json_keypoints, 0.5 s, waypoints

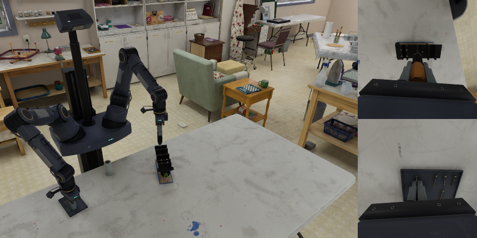R 469 -285 15, 0 0 -100, -98 -22 0, 2. L 472 243 277, -1 0 -100, -86 50 0, 28. Base. Camera 1550 -424 1081, -70 52 -50, 59 81 1
{"right": {"points": [468.8, -285.2, 135.0, 479.5, -282.8, 15.0, 458.4, -287.6, 15.0]}, "left": {"points": [473.2, 243.4, 397.5, 451.8, 255.1, 277.6, 493.1, 231.1, 277.4]}, "base": [0.0, 0.0, 0.000]}

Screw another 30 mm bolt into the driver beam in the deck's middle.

{"right": {"points": [468.7, -285.5, 134.2, 478.8, -283.0, 14.3, 458.9, -287.6, 14.2]}, "left": {"points": [472.1, 244.1, 397.3, 462.8, 249.0, 277.3, 480.1, 238.9, 277.2]}}
